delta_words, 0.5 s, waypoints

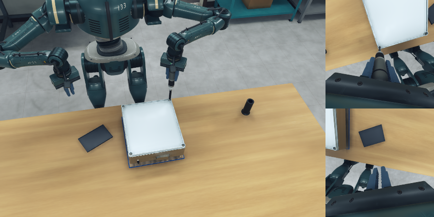R -377 954 826, 0 100 0, -80 0 -60, 9. L 84 940 928, 0 100 0, -95 0 31, 30. Base. Camera 1978, 3 79 62, 100 -4 0

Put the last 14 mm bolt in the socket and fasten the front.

R right 0 cw 1 tipright 1 open 1 L right 1 down 4 near 1 ccw 1 close 30 B500500500
